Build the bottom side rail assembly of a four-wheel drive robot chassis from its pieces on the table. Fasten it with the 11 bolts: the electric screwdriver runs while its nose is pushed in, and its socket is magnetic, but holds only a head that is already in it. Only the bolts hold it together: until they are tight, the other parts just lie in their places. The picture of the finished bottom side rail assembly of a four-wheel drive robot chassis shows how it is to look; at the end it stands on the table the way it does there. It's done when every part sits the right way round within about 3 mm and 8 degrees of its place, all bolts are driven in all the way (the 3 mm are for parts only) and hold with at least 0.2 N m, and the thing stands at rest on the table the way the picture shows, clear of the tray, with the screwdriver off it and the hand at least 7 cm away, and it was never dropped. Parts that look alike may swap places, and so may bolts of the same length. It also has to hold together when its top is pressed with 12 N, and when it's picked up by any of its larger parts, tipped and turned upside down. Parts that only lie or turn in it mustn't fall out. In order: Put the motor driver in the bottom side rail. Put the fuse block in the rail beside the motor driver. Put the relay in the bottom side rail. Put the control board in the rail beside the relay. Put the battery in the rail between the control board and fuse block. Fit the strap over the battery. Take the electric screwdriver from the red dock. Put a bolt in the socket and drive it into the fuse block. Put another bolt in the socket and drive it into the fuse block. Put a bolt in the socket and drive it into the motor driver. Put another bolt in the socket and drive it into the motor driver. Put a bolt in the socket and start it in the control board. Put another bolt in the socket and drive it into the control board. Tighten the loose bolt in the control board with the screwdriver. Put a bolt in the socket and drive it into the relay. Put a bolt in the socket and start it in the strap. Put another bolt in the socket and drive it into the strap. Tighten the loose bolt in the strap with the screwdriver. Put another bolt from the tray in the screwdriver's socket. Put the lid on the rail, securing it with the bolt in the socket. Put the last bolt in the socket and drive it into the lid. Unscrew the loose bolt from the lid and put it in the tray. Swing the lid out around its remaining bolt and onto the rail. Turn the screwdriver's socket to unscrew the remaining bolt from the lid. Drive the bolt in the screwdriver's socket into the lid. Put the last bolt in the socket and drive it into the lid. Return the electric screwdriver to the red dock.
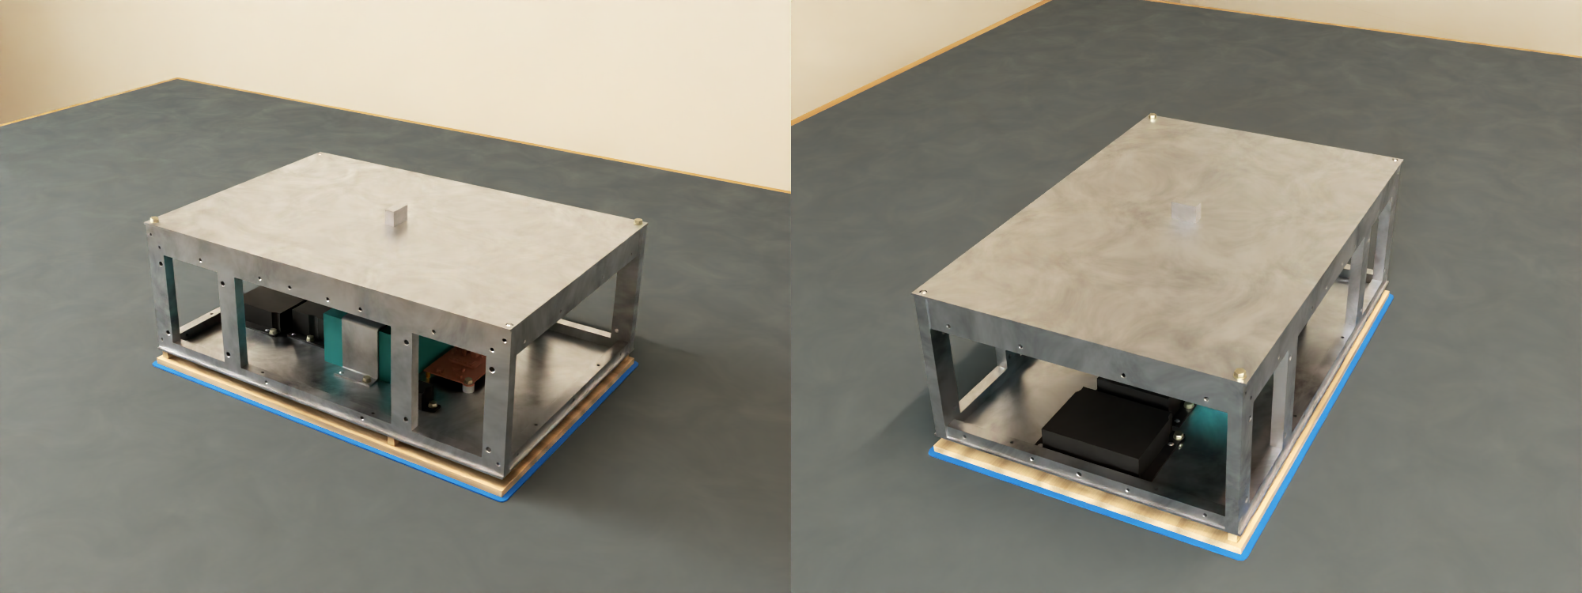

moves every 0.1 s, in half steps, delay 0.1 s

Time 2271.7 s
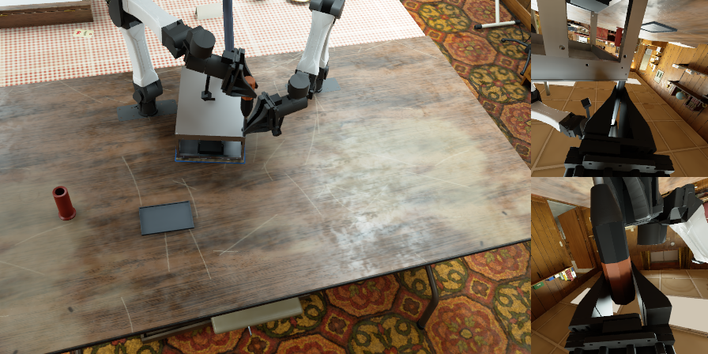C551 R515752526597524492508499600036 L512794527412508452548500412011

hold
hold
hold
hold
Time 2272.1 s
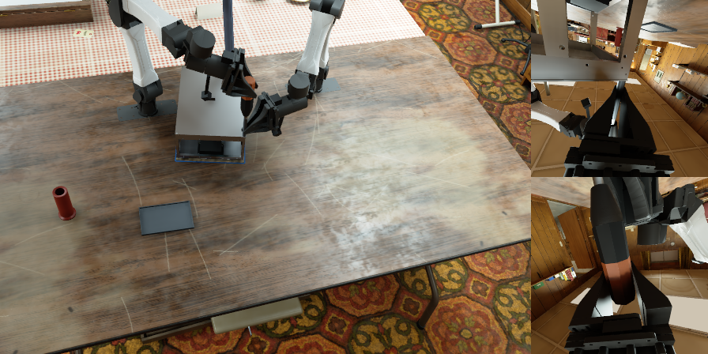C551 R515752526597524492508499600036 L512794527412508452548500412011

hold
hold
hold
hold
